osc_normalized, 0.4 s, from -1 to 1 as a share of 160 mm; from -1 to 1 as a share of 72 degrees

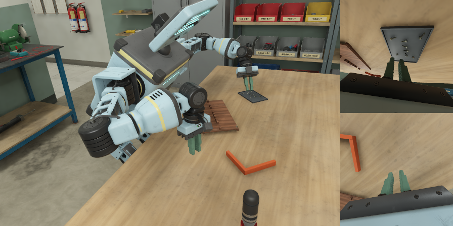R 429 -330 107, 0 0 -100, -42 -91 0, 17. L 470 375 49, 29 -54 -79, 88 48 0, 13. Base. Camera 734 -1055 674, -42 78 -47, 90 44 -7

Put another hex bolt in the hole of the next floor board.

[0.000, 0.000, 0.000, 0.000, 0.000, 0.000, 0.70, -0.001, 0.005, -0.062, -0.006, 0.002, 0.003, 0.76, 0.000, 0.000, 0.000]
